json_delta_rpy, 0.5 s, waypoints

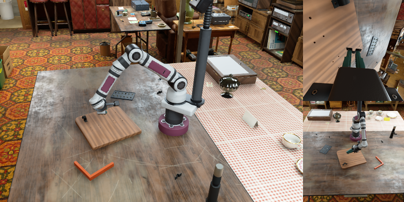R 185 -334 93, -64 -36 -68, -57 -38 73, 10. Camera 1142 506 932, -74 -42 -52, -51 86 3

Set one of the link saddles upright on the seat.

{"arm": {"position": {"x": -27.7, "y": 23.0, "z": -6.3}, "rotation": {"roll": 32.9, "pitch": 6.6, "yaw": 4.2}, "grip": 0.08}}
